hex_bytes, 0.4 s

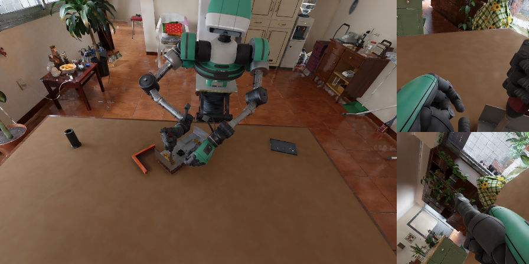R -61 536 491, 28 -8 -96, -96 -12 -27, 0, tips 66 94 80, 21 36 68, 5 32 58, -11 29 54, -27 36 67. L -13 639 518, -69 70 17, 24 0 97, 1, tips 17 -35 106, 18 -59 108, 6 -43 74, -10 -40 66, -21 -39 59. Base. Camera 1515, 5 68 74, 100 -7 0

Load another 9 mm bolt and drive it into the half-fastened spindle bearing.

7AE7F980F800800800FFF800800800800800800800800800800800800800800800800800800800800800FBD800800800800800800800800800800800800800800800800800800
